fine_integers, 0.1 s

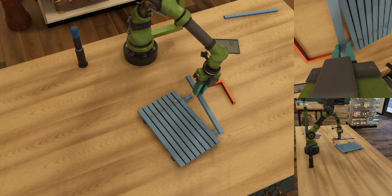R 370 119 84, 0 -27 -96, -3 -96 27, 21. Camera 1026 -385 1171, -53 22 -82, 38 92 -1
37030,11889,8351,28726,-436,44,2081

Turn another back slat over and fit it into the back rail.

37908,8950,7336,28360,2023,324,1798
